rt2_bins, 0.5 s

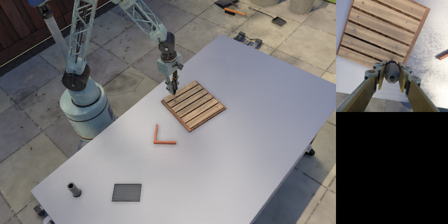R 567 -171 147, 0 -1 -100, -83 -56 1, 31. Base. Camera 367 -1346 1404, 8 62 -78, 96 -25 -10

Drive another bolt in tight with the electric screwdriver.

0 128 129 139 128 128 128 233 128 128 128
